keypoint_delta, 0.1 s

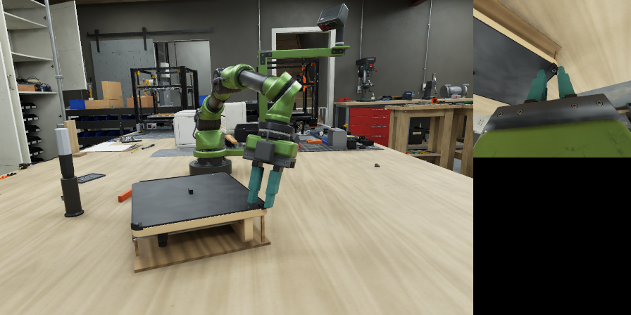R 42 203 556, -23 96 -15, 88 14 -45, 25. Camera 301, -1 20 98, 100 3 0

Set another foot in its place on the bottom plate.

R500494500
